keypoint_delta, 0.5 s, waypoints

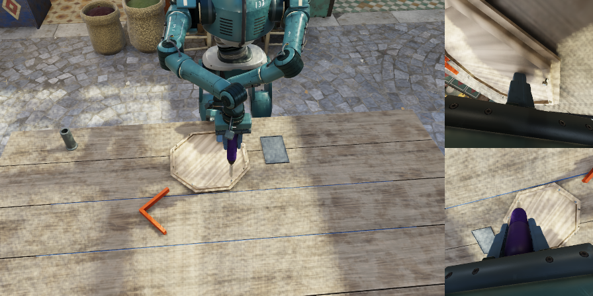R 35 842 766, 0 100 -1, -100 0 -8, 34. L -9 1037 978, -3 76 -65, 90 31 31, 0. Base. Camera 1064, 0 75 67, 100 0 0

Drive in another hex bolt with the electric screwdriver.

R503522497465500499531500505 L502507499500502502500502501 B500500500
